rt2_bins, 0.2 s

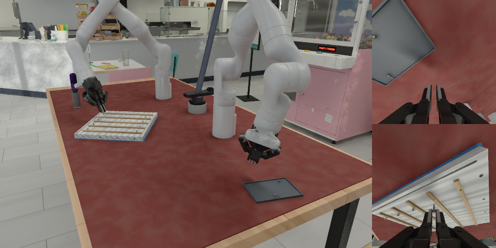R 491 -71 72, -23 47 -85, -91 -43 0, 6. L 173 659 73, -13 -40 -91, 64 -73 23, 9. Camera 730 1251 489, -44 -82 -36, -88 47 0

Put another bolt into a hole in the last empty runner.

0 128 128 128 128 128 128 254 111 150 124 144 149 153 227
